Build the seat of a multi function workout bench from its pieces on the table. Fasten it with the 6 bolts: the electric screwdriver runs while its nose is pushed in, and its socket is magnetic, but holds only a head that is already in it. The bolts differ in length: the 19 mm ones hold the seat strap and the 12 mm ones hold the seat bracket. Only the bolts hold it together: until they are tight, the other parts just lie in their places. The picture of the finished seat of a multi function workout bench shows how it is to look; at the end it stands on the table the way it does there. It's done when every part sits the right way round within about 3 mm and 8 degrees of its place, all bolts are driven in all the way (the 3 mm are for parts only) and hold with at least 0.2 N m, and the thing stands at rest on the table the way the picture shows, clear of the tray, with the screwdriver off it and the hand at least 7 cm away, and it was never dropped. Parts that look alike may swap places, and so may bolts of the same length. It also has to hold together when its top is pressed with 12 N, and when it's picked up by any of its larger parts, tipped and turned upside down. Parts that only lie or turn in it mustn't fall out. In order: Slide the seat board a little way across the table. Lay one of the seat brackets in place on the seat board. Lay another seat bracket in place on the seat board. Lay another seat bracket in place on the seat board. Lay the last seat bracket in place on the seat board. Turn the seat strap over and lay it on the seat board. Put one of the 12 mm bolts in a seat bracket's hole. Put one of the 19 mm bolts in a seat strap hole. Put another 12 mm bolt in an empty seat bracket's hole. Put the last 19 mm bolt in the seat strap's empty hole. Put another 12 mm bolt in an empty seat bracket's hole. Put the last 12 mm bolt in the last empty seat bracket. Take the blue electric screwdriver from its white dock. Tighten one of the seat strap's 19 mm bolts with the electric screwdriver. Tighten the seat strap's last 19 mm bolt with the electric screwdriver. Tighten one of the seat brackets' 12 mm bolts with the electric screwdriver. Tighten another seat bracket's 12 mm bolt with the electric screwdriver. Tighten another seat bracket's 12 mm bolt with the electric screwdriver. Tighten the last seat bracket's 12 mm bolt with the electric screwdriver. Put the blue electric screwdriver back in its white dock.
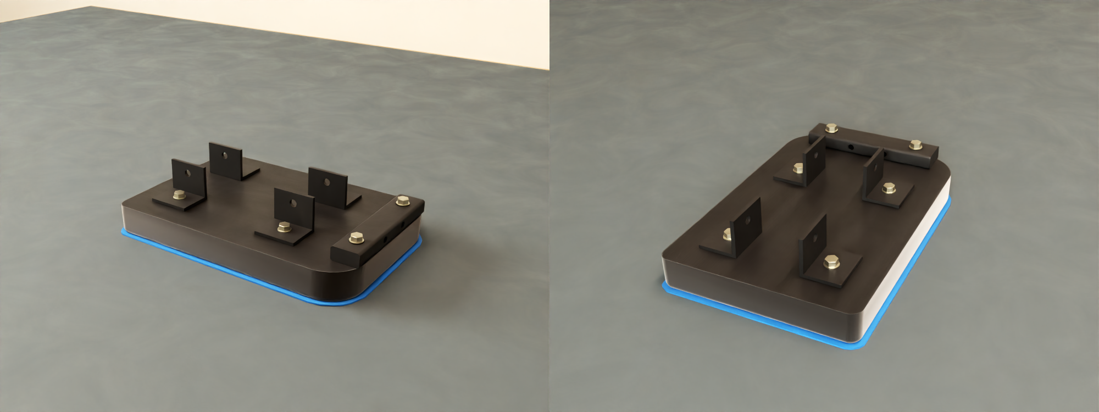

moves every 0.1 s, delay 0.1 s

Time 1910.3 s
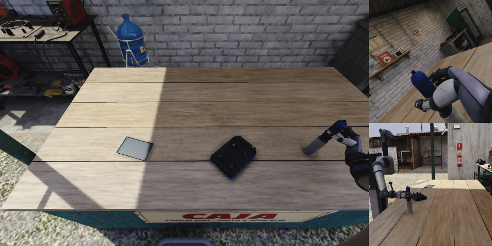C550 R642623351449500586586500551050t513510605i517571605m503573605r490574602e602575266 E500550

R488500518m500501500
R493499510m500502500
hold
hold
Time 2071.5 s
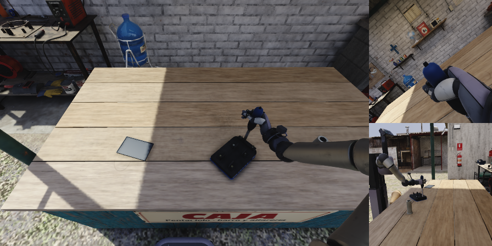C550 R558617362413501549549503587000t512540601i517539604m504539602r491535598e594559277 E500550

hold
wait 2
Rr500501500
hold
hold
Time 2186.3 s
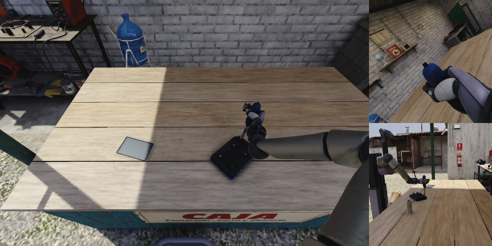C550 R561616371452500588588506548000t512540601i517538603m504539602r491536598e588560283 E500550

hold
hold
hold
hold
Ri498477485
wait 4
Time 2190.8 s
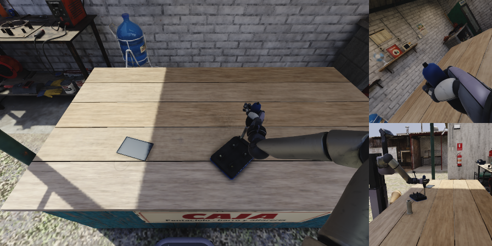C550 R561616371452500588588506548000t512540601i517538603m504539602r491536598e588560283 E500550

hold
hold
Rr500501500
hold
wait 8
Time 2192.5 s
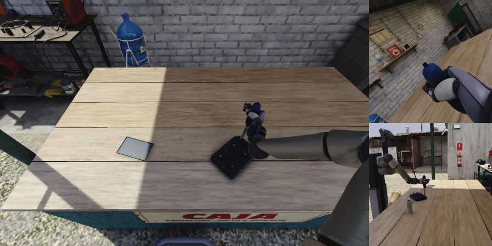C550 R561616371452500588588506548000t512540601i517538603m504539602r491537598e588560283 E500550

hold
hold
hold
hold
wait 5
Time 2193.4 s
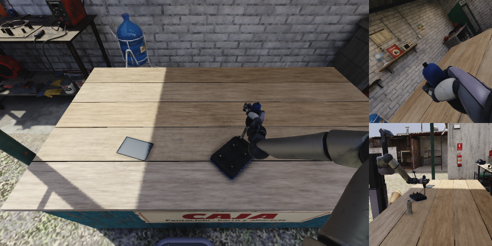C550 R561616371452500588588506548000t512540601i517538603m504539602r491537598e588560283 E500550

hold
hold
hold
hold
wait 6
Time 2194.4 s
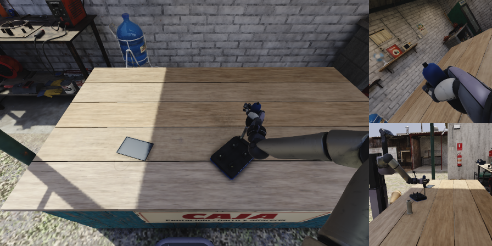C550 R561616371452500588588506548000t512540601i517538603m504539602r491537598e588560283 E500550

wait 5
Rr500501500
hold
Rt512523487i498475483r499504503
hold
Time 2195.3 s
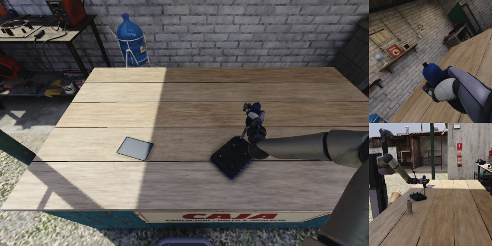C550 R561616371452500588588506548000t512540601i517538603m504539602r491538598e588560283 E500550

Ri498476483
Ri498476484r500499500
Ri498476483
hold
Rr500499500
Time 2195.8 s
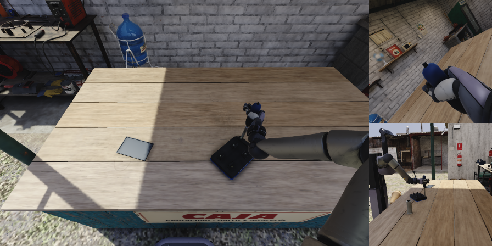C550 R561616371452500588588506548000t512540601i517538603m504539602r490539600e588560283 E500550

hold
Rr500499500
Rr500498499
hold
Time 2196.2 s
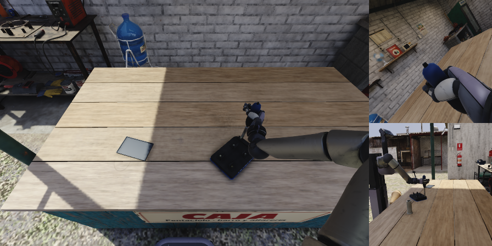C550 R561616371452500588588506548000t512540601i517538603m504539602r490539600e588560283 E500550

hold
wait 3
Rr501499500
hold
hold
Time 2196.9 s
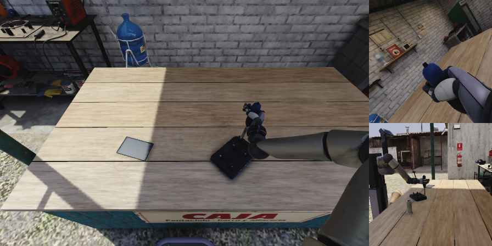C550 R561616371452500588588506548000t512540601i517538603m504539602r491537600e588560283 E500550

Rr500499499
hold
hold
hold
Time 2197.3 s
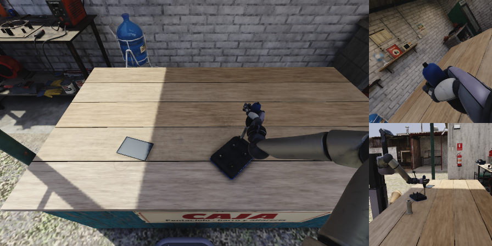C550 R561616371452500588588506548000t512540601i517538603m504539602r491536599e588560283 E500550

hold
hold
hold
hold
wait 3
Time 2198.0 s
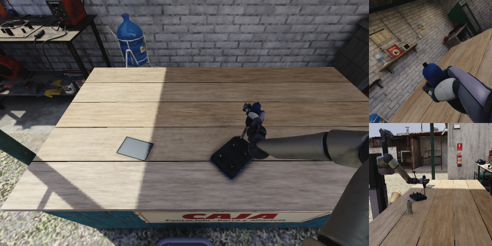C550 R561616371452500588588506548000t512540601i517538603m504539602r491536599e588560283 E500550

Rr500499499
hold
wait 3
R500498500
R502496501500499500500
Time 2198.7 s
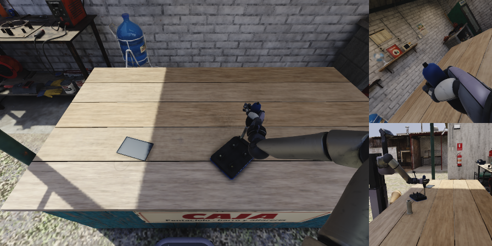C550 R561616371452500588588506548000t512540601i517538603m504539602r491536598e588560283 E500550

R502495501500495500500
R500493499500489500500
R497493497500484500500
R496493496500482500500
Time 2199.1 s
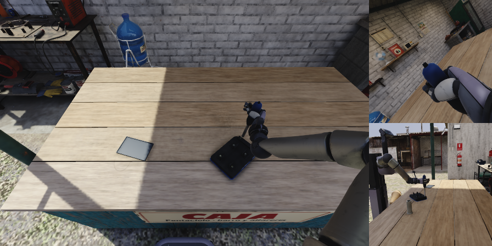C550 R562614371446499584584506554000t512540601i517538603m504539602r491536598e591559281 E500550

R496493495500481500500
R496494495500481500500
R496494496500480499500
R496494496500480499500
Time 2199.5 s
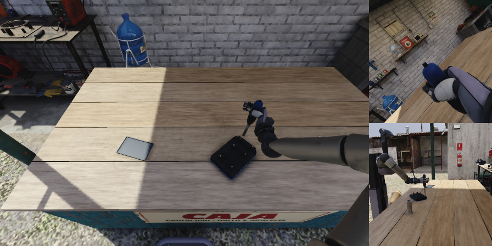C550 R560613370429498571571506571000t512540601i517538603m504539602r491536598e594559277 E500550

R495494496499481499500
R494495495499482500500
R493495495499486499500
R492495494500491499500
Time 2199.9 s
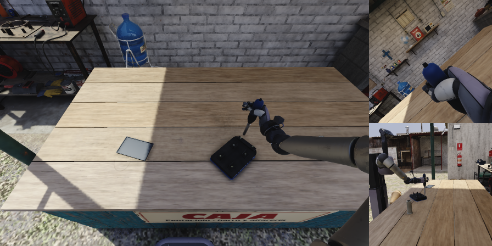C550 R558611368416499554554506584000t512540601i517538603m504539602r491536598e595559275 E500550

R492495494500495499500
R492495494
R494496495
R495497497i498477484
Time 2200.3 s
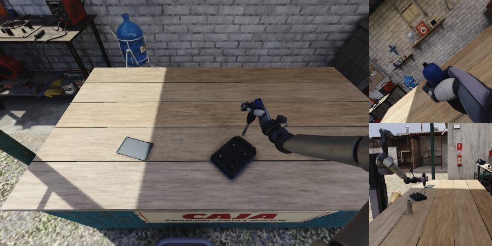C550 R556610366413499549549506587000t512540601i517538603m504539602r491536598e595558275 E500550

hold
hold
hold
hold
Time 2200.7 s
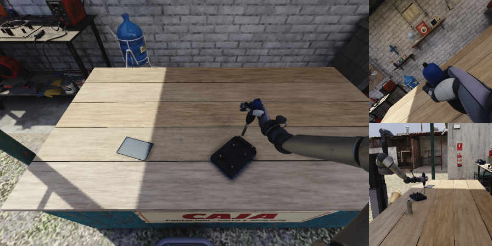C550 R555610366413499549549506587000t512540601i517538603m504539602r490535597e595558275 E500550

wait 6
Rr500499499
hold
hold
Rt512524486
Rr500500501
hold
hold
Rr501499499
Rr501498499
hold
Rr500499499
hold
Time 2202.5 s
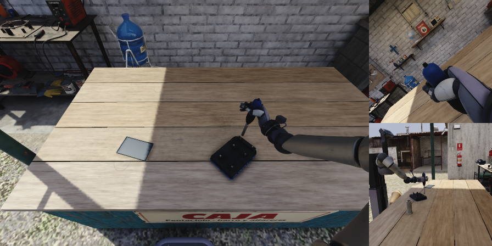C550 R555610366413499549549506587000t512540601i517538603m504539602r491535597e595558275 E500550

hold
Rr500501500
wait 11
Rr500501500
hold
hold
hold
Rt513523486r499504503
hold
hold
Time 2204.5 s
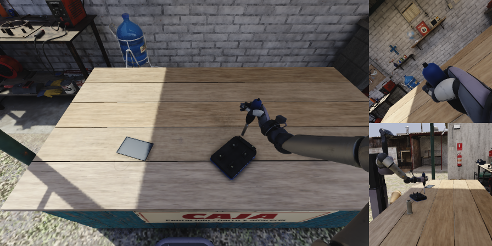C550 R555610366413499549549506587000t512540601i517538603m504539602r491538599e595558275 E500550

Rr500500501
Rr500499500
hold
hold
Rr500499500
hold
hold
Rr500498499
hold
Rt512523487
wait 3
Rr501499500
hold
hold
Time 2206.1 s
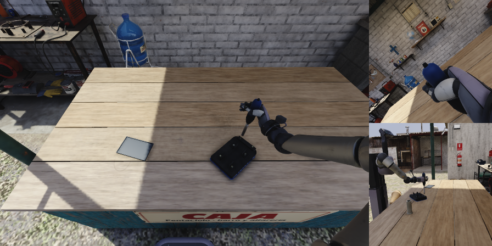C550 R555610366413499549549506587000t512540601i517538603m504539602r490537600e595558275 E500550

Rr500499499
hold
hold
hold
hold
hold
hold
hold
hold
hold
Rr500499499
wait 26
Rr500499499
hold
hold
hold
Rt512524486r500500501
hold
hold
Rr501499499
Rr501498499
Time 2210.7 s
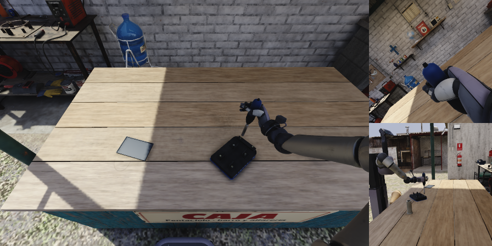C550 R555610366413499549549506587000t512540601i517538603m504539602r490535598e595558275 E500550

hold
Rr500499499
hold
hold
hold
Rr500501500
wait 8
Ri498477485
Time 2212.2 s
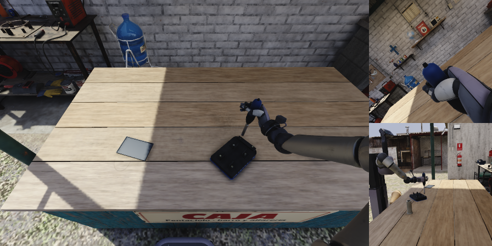C550 R555610366413499549549506587000t512540601i517538603m504539602r491535597e595558275 E500550

hold
R501500496
R504502493i498478485
R506505490500500500500r500501500
R506506489i498477484
R504506491
